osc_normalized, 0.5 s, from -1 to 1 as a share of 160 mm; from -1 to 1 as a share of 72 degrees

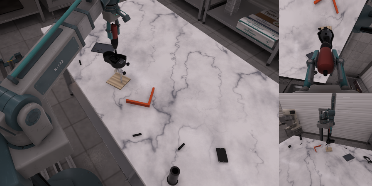R 554 269 331, 1 2 -100, -95 -30 -1, 37. Base. Camera 141 -568 972, 36 54 -76, 83 -56 0

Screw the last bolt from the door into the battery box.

[0.003, 0.001, 0.210, 0.000, 0.000, 0.000, 0.98, 0.000, 0.000, 0.000]
